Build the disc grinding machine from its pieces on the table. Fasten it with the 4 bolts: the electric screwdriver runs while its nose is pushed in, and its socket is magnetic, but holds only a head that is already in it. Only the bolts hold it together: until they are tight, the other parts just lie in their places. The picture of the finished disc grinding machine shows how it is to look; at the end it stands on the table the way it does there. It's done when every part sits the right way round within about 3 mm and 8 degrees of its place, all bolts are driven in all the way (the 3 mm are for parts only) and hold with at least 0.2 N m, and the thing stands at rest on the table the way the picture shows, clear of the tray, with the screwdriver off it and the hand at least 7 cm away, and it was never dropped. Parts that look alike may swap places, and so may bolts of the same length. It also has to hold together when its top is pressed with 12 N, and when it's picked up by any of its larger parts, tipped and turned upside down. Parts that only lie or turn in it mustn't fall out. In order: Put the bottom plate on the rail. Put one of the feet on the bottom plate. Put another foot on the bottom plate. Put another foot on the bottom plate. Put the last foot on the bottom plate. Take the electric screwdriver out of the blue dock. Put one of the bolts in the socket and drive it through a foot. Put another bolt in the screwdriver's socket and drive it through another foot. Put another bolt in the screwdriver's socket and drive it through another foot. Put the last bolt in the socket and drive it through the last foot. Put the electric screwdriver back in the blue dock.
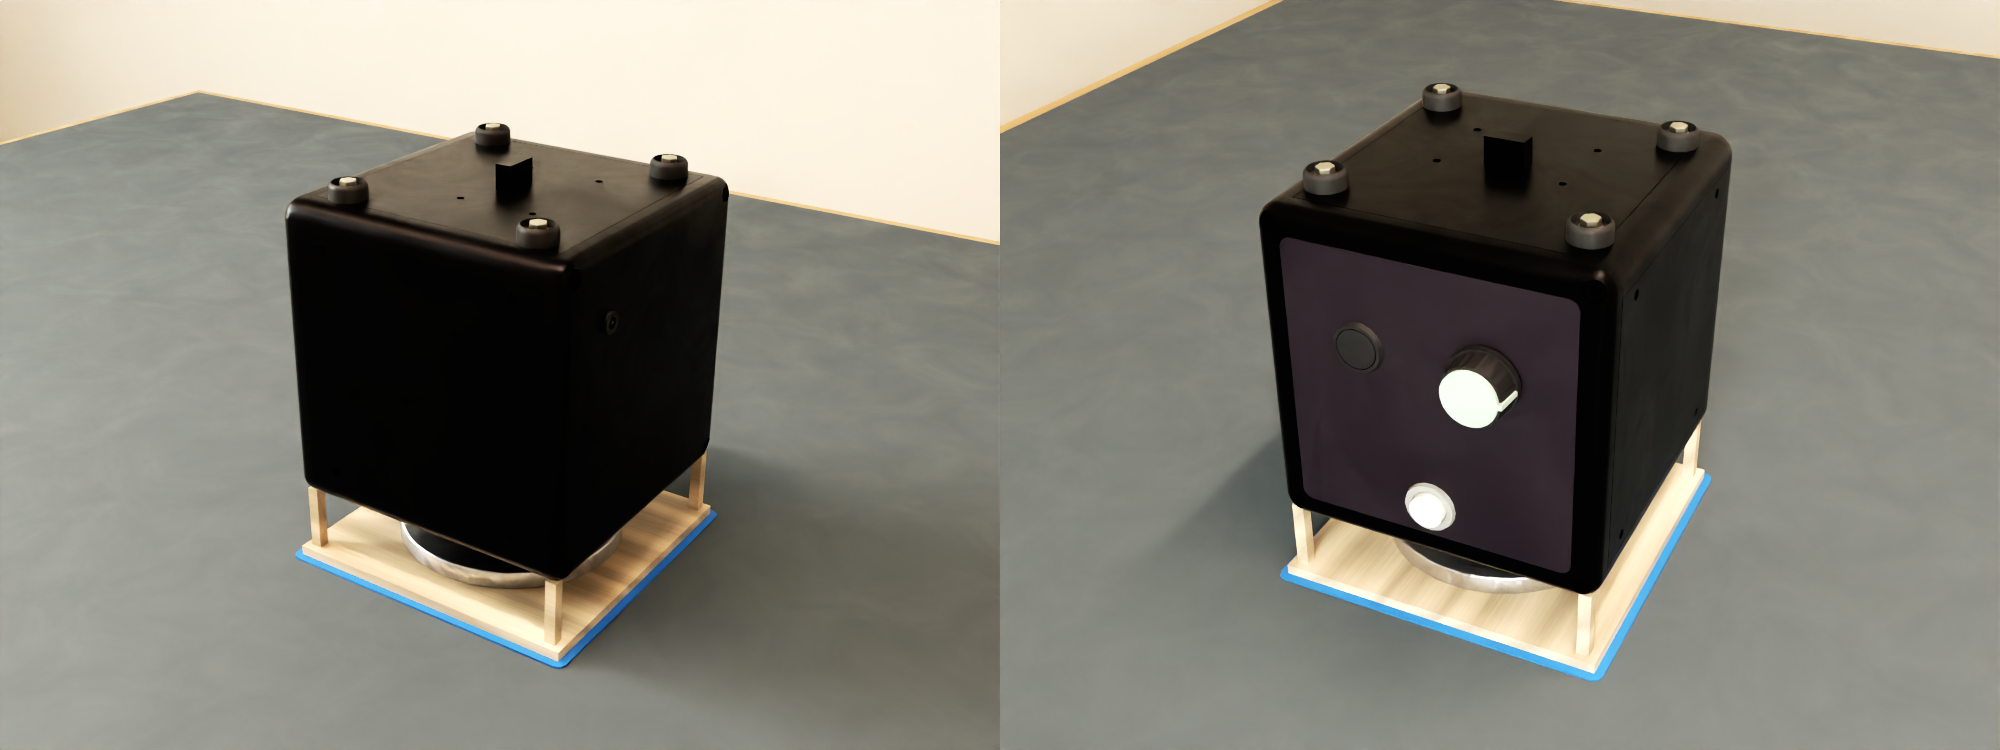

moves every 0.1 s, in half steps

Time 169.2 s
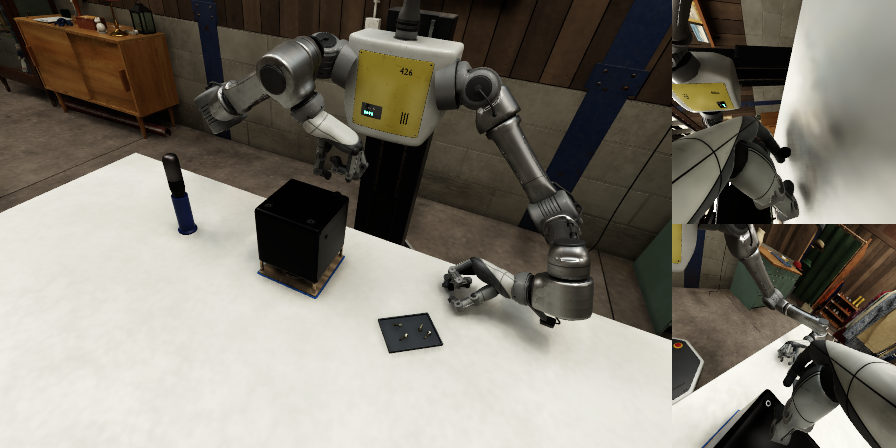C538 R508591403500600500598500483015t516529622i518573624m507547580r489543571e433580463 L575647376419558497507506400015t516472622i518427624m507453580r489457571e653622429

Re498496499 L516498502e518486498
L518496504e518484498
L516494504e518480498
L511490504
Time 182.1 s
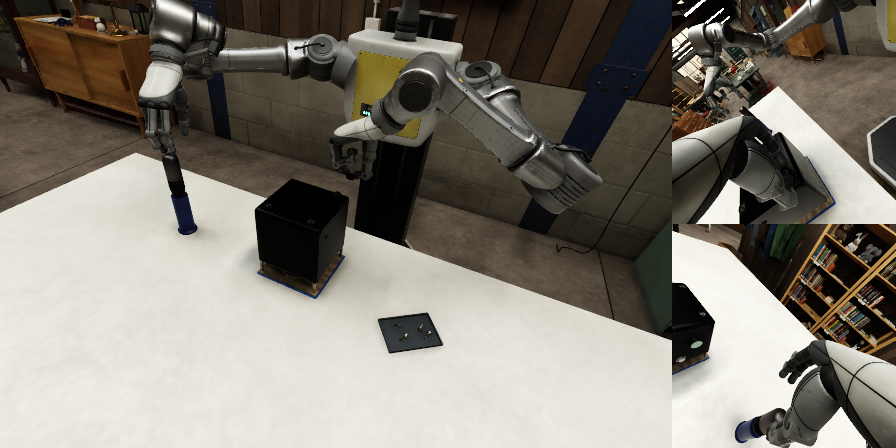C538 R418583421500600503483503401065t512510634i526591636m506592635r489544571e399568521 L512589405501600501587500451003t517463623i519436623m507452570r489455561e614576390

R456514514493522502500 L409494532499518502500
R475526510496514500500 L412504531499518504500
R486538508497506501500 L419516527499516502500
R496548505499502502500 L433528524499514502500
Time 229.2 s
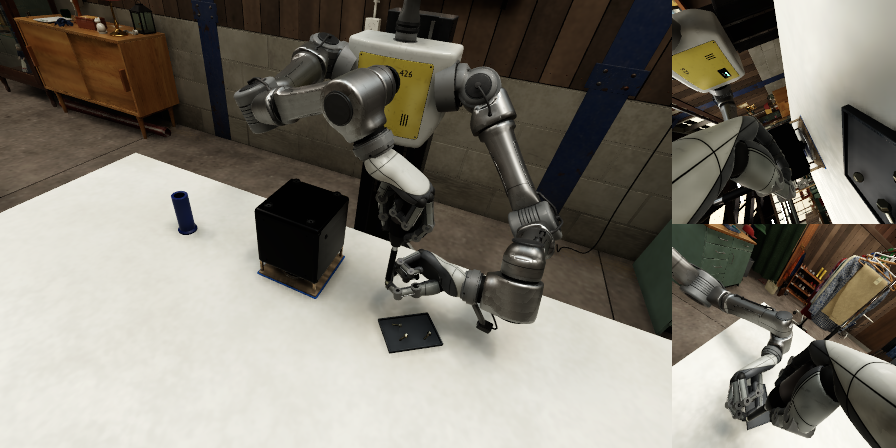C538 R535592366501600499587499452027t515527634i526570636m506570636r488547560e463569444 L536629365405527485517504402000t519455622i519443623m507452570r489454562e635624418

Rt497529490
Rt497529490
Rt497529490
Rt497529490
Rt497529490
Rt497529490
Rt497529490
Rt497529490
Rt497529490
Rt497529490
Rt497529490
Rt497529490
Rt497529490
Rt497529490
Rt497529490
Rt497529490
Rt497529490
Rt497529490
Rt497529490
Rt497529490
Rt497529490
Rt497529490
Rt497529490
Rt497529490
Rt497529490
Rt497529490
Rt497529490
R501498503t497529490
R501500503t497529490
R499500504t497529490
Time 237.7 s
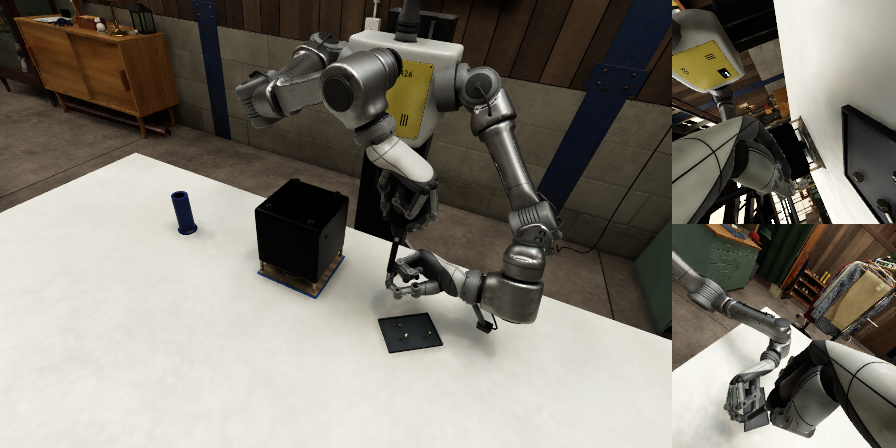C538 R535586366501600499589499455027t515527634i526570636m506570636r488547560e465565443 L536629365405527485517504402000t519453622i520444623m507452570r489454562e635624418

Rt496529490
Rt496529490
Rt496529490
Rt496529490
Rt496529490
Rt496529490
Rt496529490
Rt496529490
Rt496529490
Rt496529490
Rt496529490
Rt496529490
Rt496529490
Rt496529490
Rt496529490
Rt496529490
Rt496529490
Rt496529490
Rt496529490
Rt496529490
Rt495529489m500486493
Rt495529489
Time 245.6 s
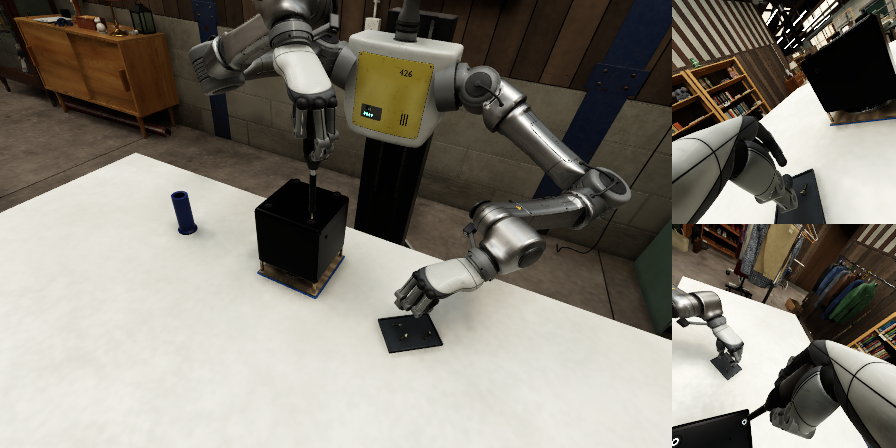C538 R496562377500600501542501409027t515527634i526570636m508570635r488547560e436555458 L546634355465594494585534540005t517464622i519434624m507453580r489457572e658598416

Rt499529490 L498510499519460488500
Rt499529490 L499512497521456484500
Rt499530490 L499516497522450482500
Rt499530490 L497518497520446482500
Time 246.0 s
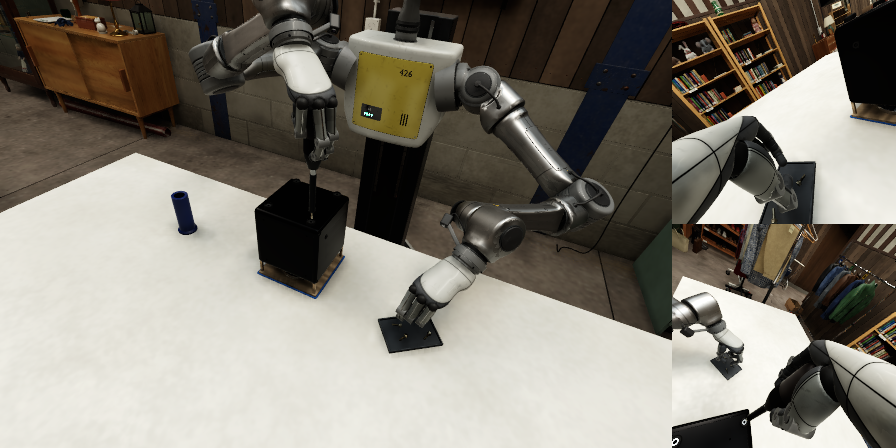C538 R496562377500600501542501409027t515527634i526570636m508570635r488547560e436555458 L546638354477597500568516571005t517464622i519434624m507453580r489457572e653605415

Rt499529490 L496516499518450481500
Rt499529490 L498514499517458483500
Rt499530490 L500512500511468487500
Rt499530490 L499506502505480491500
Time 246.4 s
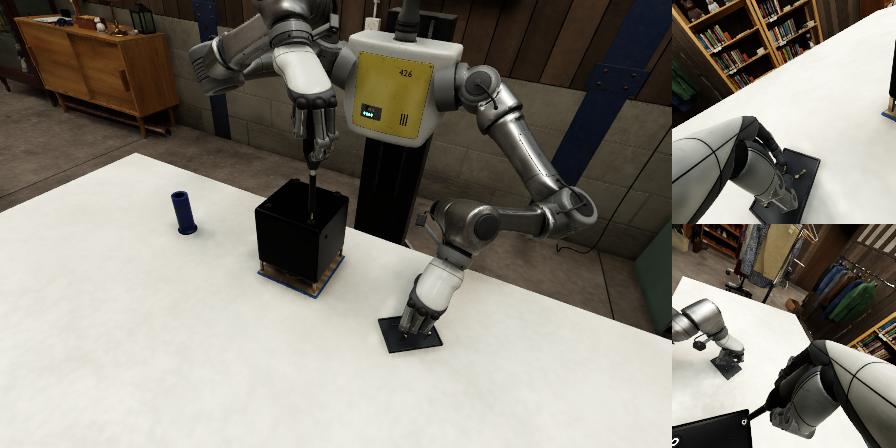C538 R496562377500600501542501409027t515527634i526570636m508570635r488547560e436555458 L546641353486599506546501589005t517464622i519434624m507453580r489457572e644609412

Rt499530490
Rt499529490
Rt500529490
Rt500530490
Rt500530490
Rt500530490
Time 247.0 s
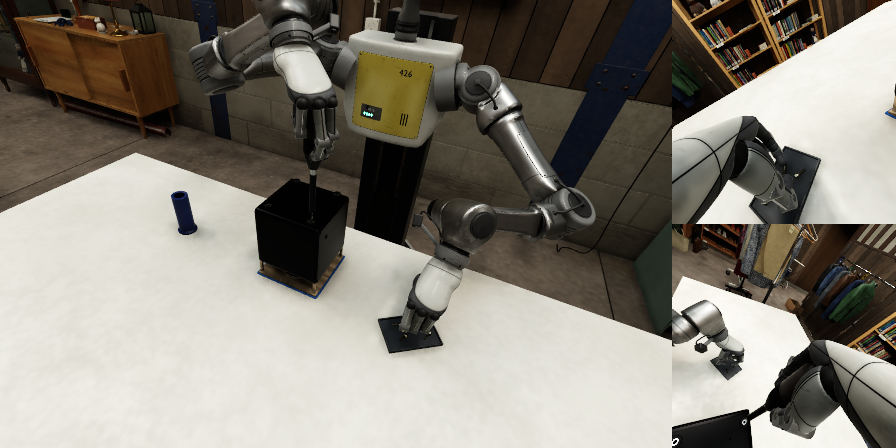C538 R496562377500600500542501409027t515527634i526570636m508570635r488547560e436555458 L546641353487599506544500590005t517464622i519434624m507453580r489457572e643610412

Rt500529490
Rt500529490
Rt500530490
Rt500530490
Rt500530490
Rt500530490
Rt500530490
Rt500530490m498486494
Rt500530490
Rt500529490
Rt500529490
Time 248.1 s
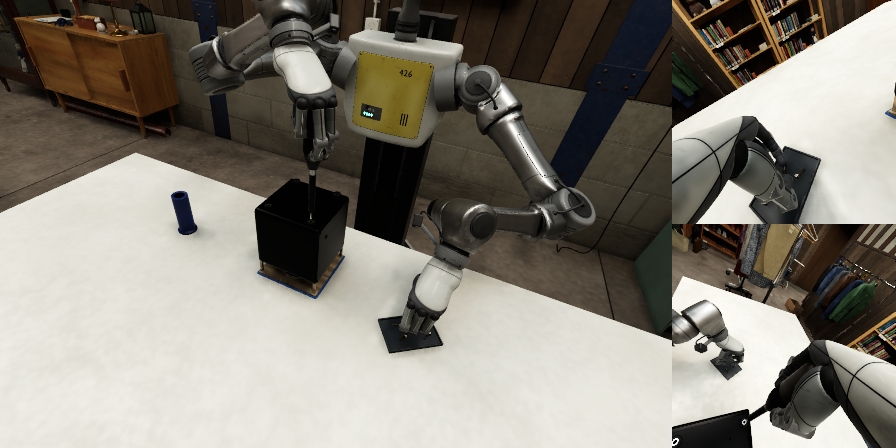C538 R496562377500600500542501409027t515527634i526570636m506570635r488547560e436555458 L546641353488599506544500590005t517464622i519434624m507453580r489457572e643610412

Rt500529490
Rt500529490
R499498504t500529490
R498502506t500529490m500486494
R497504507t500529490
R497504507t500529490
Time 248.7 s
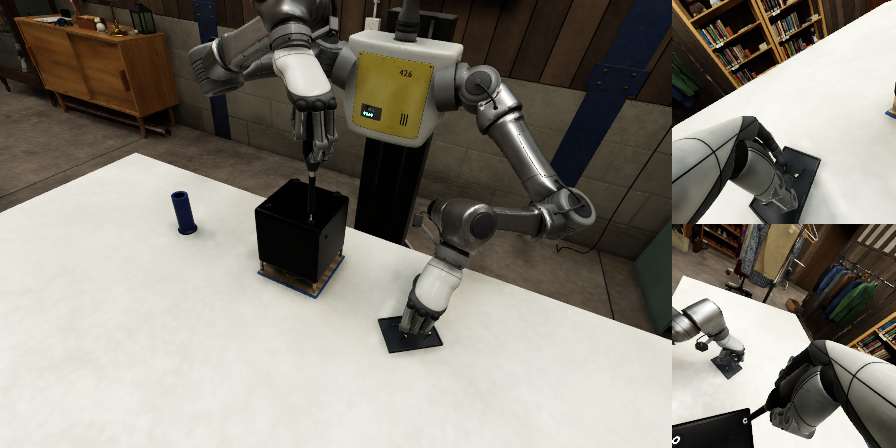C538 R496563377500600500542500409027t515527634i526570636m506570635r488547560e435556459 L546641353487599506544500590005t517464622i519434624m507453580r489457572e643610412

R498504506t500529490
Rt500529490 L499498502
Rt500529490
Rt500529490
Rt500529490
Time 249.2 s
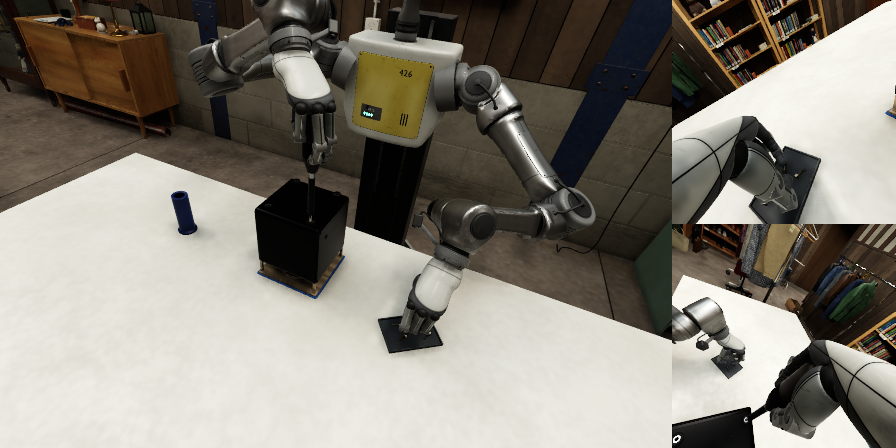C538 R495564378500600500542501409027t515527634i526570636m506570635r488547560e435556459 L547641353488599506544500590005t517464622i519434624m507453580r489457572e643610412

Rt500529490
Rt500529490
Rt500529490
Rt500529490
Rt500529490
Rt500529490
Rt500529490
Rt500529490
Rt500529490
Rt500529490
Rt500529490
Rt500529490
Rt500529490
Rt500529490
Rt500529490
Rt500529490
Rt500529490
Rt500529490
Rt500529490
Rt500529490
Rt500529490
Rt500529490
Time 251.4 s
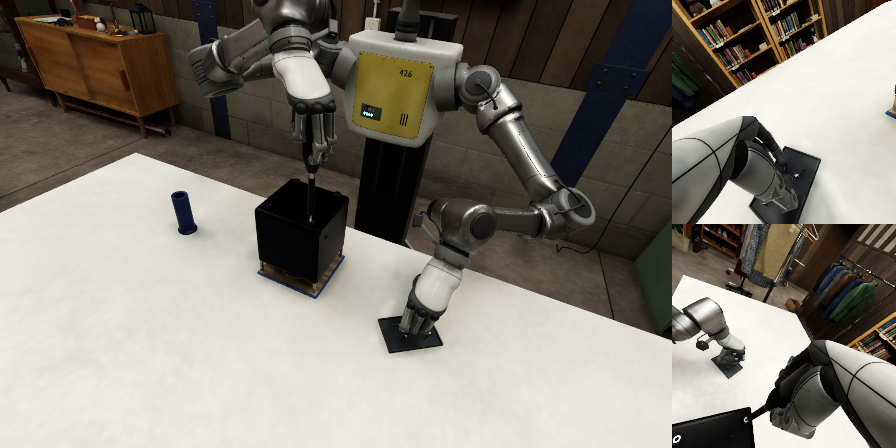C538 R495564378500600500542501409027t515527634i526570636m506570635r488547560e435556459 L546641353488599506544500590005t517464622i519434624m507453580r489457572e643610412

R500498504t499529490
Rt499529490
R499500502t499529490
R499500502t499529490
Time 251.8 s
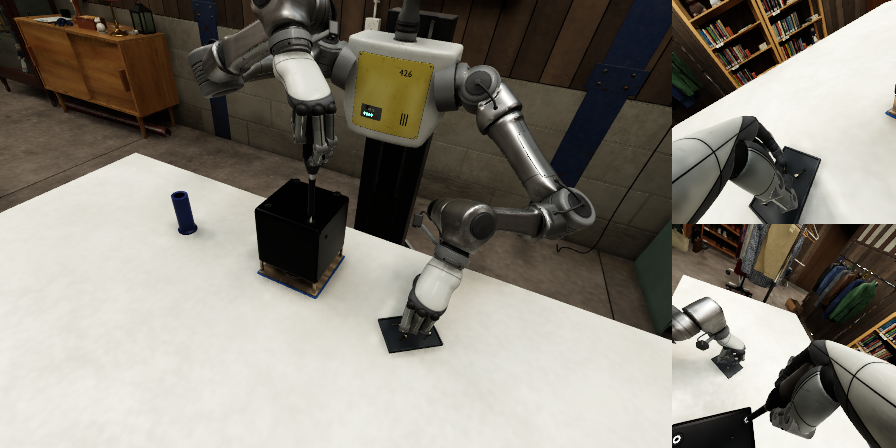C538 R496564377500600500542501409027t515527634i526570636m506570635r488547560e435557459 L546641353488599506544500590005t517464622i519434624m507453580r489457572e643610412

R499500504t499529490
Rt499529490
Rt499529490
Rt499529490
Rt499529490
Rt499529490
Rt499529490
Rt499529490
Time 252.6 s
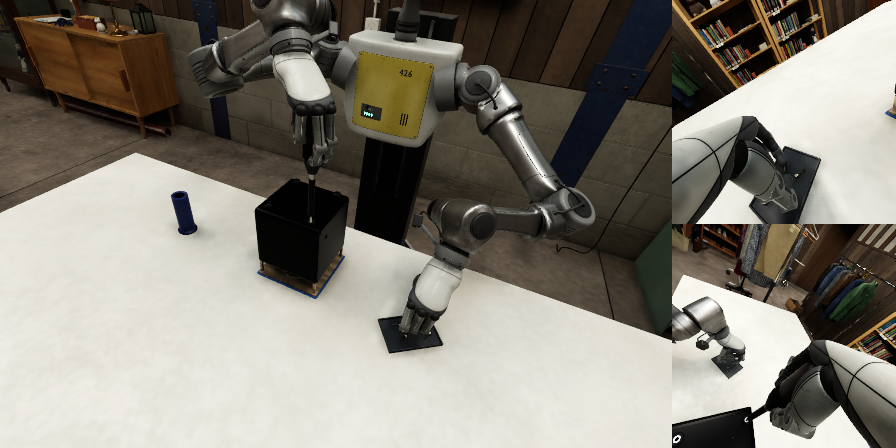C538 R496564378500600500542501409027t515527634i526570636m506570635r488547560e435557459 L546641353487599506544500590005t517464622i519434624m507453580r489457572e643610412

Rt499529490
Rt499529490
Rt499529490
Rt499529490
Rt499529490
Rt499529490
Rt499529490
Rt499529490
Rt499529490
Rt499529490
Rt499529490
Rt499529490
Rt499529490
Rt499529490
Rt499529490
Rt499529490
Rt499529490m500487495
Rt499529490
Rt499529490
R499494504t499529490
R500492504t499529490
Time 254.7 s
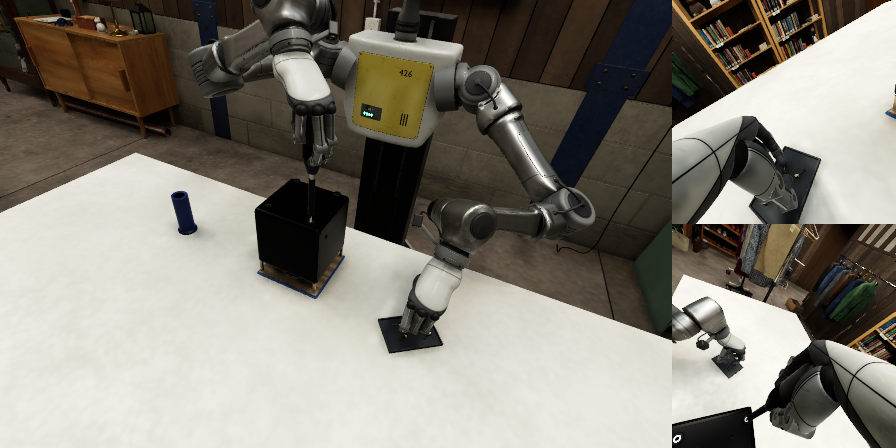C538 R495564378500600501542501409027t515527634i526570636m507570635r488547560e435557459 L546641353488599506544500590005t517464622i519434624m507453580r489457572e643610412

R500492504t499529490
R500492504t499529490
Rt499529490
Rt499529490
Rt499529490
Rt499529490
Rt499529490
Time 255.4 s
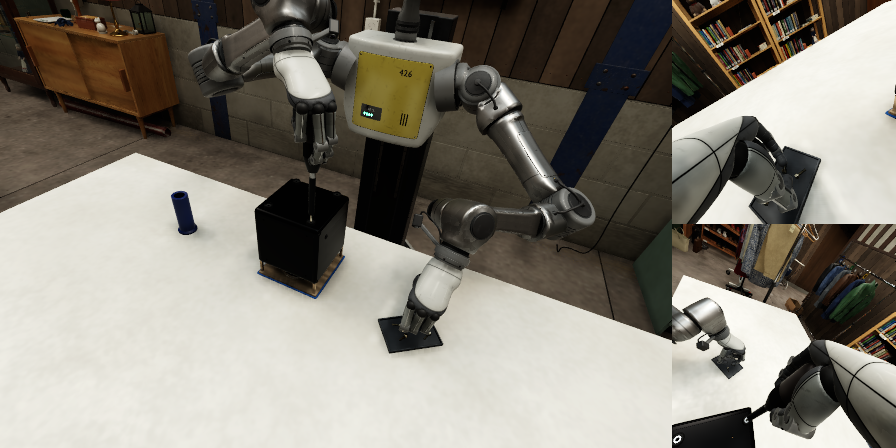C538 R496564378500600500542501409027t515527634i526570636m507570635r488547560e435556459 L546641353488599506544500590005t517464622i519434624m507453580r489457572e643610412

Rt499529490
Rt499529490
Rt499529490
Rt499529490
Rt499529490
Rt499529490
Rt499529490
Rt499529490
Rt499529490
Rt499529490
Rt499529490
Rt499529490
Rt499529490
Rt499529490
Rt499529490
Rt499529491
Rt499529491
Rt499529490
Rt499529490
Rt499529490
Rt499529490
Rt499529490
R499498504t499529490
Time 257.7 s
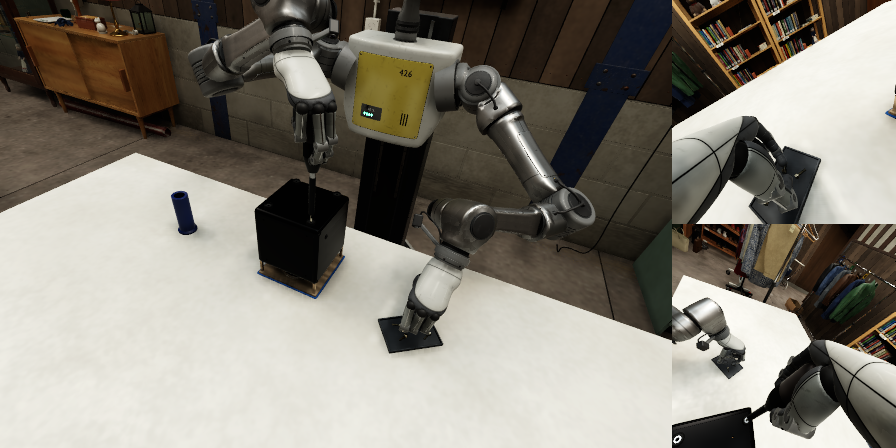C538 R496564378500600500542501409027t515527634i526570636m507570635r488547560e435556459 L546641353488599506544500590005t517464622i519434624m507453580r489457572e643610412

R499500504t499529490
R499500504t499529490
R499500504t499529490
Rt499529490
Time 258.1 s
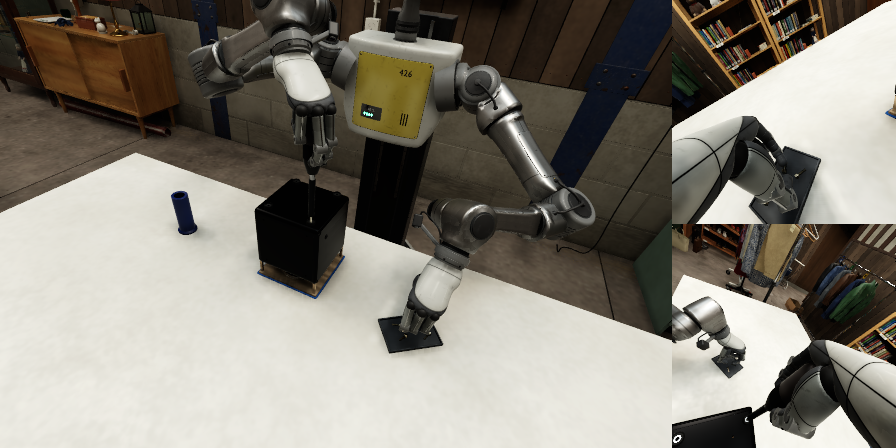C538 R496565378500600501542501409027t515527634i526570636m507570635r488547560e435557459 L546641353487599506544500590005t517464622i519434624m507453580r489457572e643610412

Rt499529490
Rt499529490
Rt499529490
Rt499529490
Rt499529490
Rt499529490
Rt499529490
Rt499529490
Rt499529490
Rt499529490
Rt499529490
Rt499529490
Rt499529490
Rt499529490
Rt499529490
Rt499529490
Rt499529490
Rt499529490
Rt499529490
Rt499529490
Rt499529490
Rt499529490
Rt499529490
Rt499529490
Rt499529490
R501496503t499529490
Rt499529490
Rt499529490
Rt499529490
Rt499529490
Rt499529490
Rt499529490
Rt499529490
Rt499529490
Rt499529490
Rt499529490
Rt499529490
Rt499529490
Rt499529490
Rt499529490
Rt499529490
Rt499529490
Rt499529490
Rt499529490
Rt499529490
Rt499529490
Rt499529490
Rt499529490
Rt499529490
Rt499529490
Rt500529490
Rt500529490
R500498504t500529490
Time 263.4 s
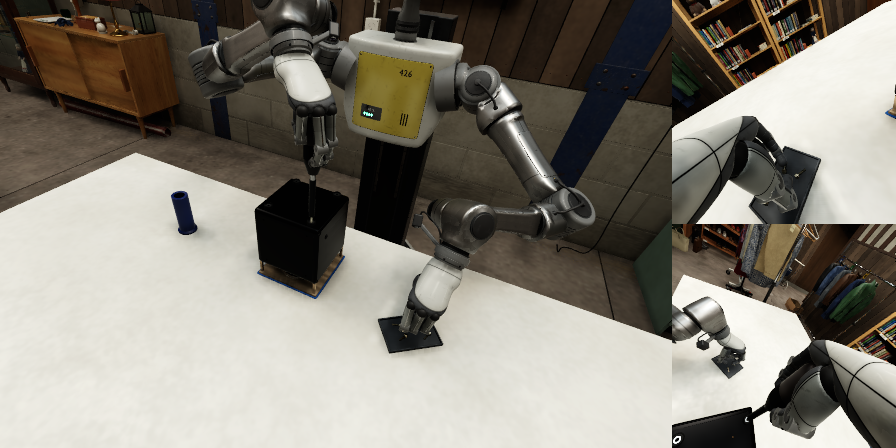C538 R496565378500600500542501409027t515527634i526570636m507570635r488547560e435557459 L546641353488599506544500590005t517464622i519434624m507453580r489457572e643610412

Rt500529490
R499500504t500529490
R498500506t500529490
R498500506t500529490
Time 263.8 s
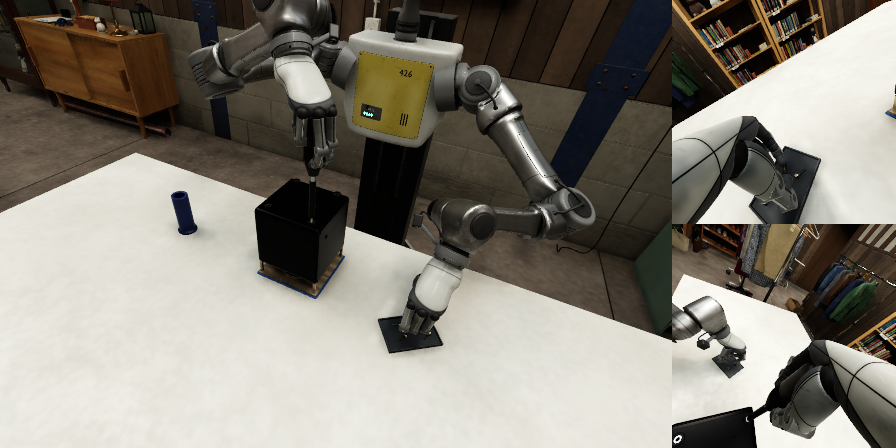C538 R496565378500600501542501409027t515527634i526570636m507570635r488547560e435558459 L546641353487599506544500590005t517464622i519434624m507453580r489457572e643610412

R499500504t500529490
Rt500529490
Rt500529490
Rt500529490
Rt500529490
Rt500529490
Rt500529490
Rt500529490
Rt500529490
Rt500529490
Rt500529490
Rt500529490
Rt500529490
Rt500529490
Rt500529490
Rt500529490
Rt500529490
Rt500529490
Rt500529490
Rt500529490
Rt500529490
Rt500529490
Rt500529490
Rt500529490
Rt500529490
Rt500529490
Rt500529490
R500500504t500529490
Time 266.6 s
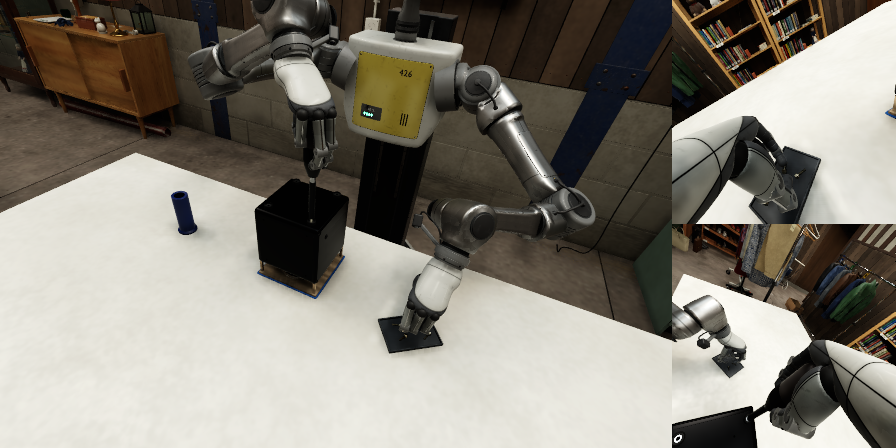C538 R496566378500600500542501409027t515527634i526570636m507570635r488547560e434558459 L546641353488599506544500590005t517464622i519434624m507453580r489457572e643610412

R500504504t500529490
R499504504t500529490
R499502504t500529490
R499504504t500529490
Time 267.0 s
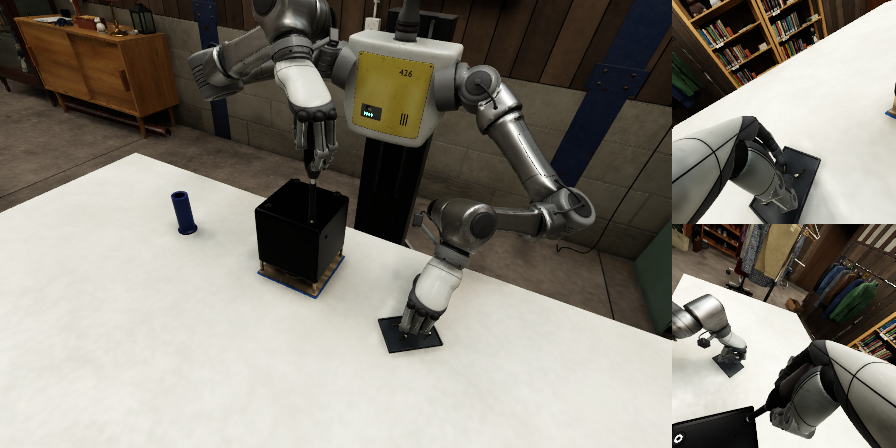C538 R496567378500600500542500409027t515527634i526570636m507570635r488547560e434559459 L547641353487599506544500590005t517464622i519434624m507453580r489457572e643610412

R499506502t500529490
Rt500529490
R497506503t500529490
Rt500529490
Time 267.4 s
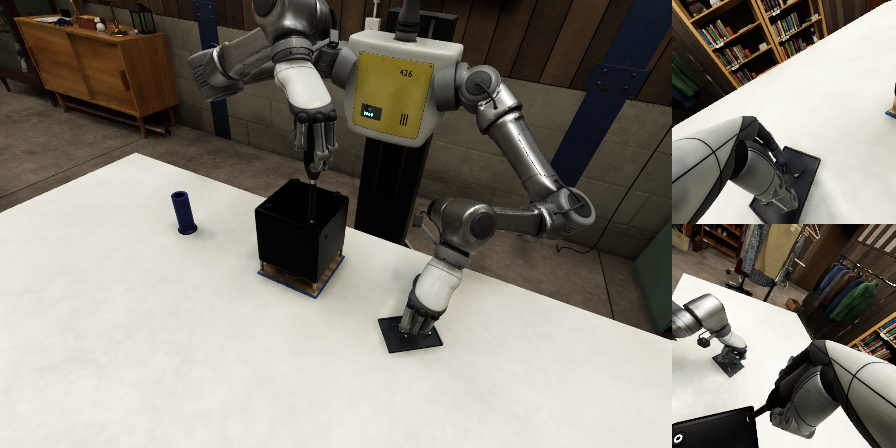C538 R496567378500600500542500409027t515527634i526570635m507570635r488547560e434559459 L547641353487599506544500590005t517464622i519434624m507453580r489457572e643610412

Rt500529490
R499506502t500529490
Rt500529490
R499506504t500529490
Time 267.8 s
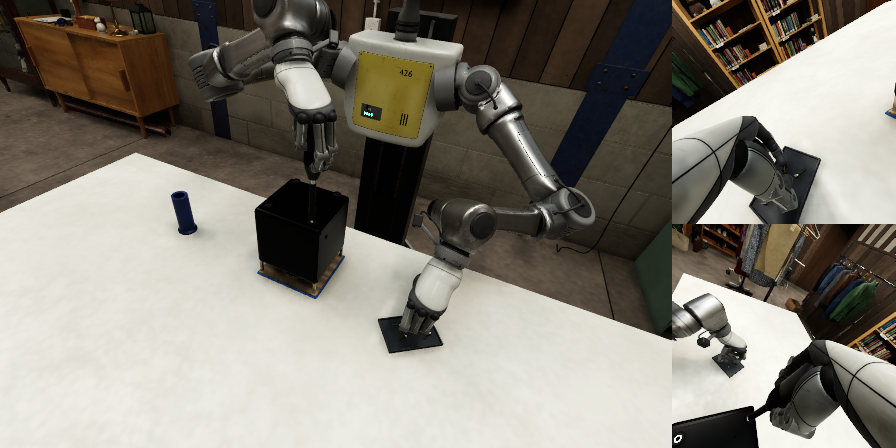C538 R496567378500600500542500409027t515527634i526570635m507570635r488547560e434559459 L547641353487599506544500590005t517464622i519434624m507453580r489457572e643610412

R499506504t500529490
Rt500529490
Rt500529490
R499508504t500529490
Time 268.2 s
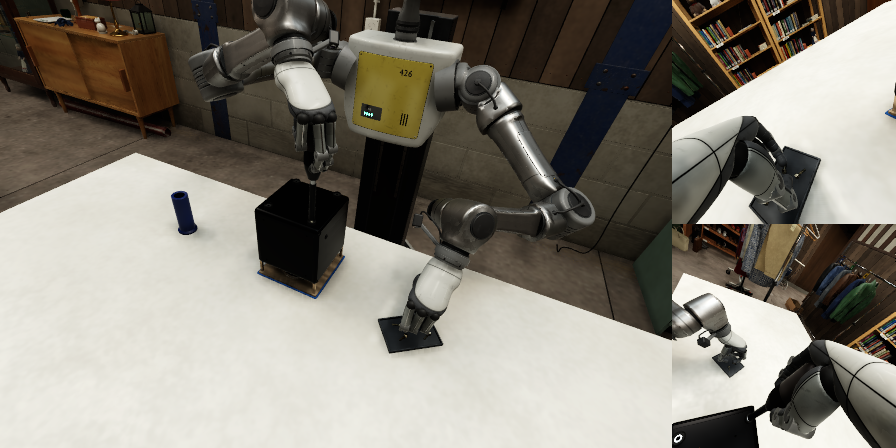C538 R496568378500600500542500409027t515527634i526570635m507570635r488547560e434559459 L547641353487599506544500590005t517464622i519434624m507453580r489457572e643610412

Rt500529490
Rt500529490
Rt500529490
Rt500529490
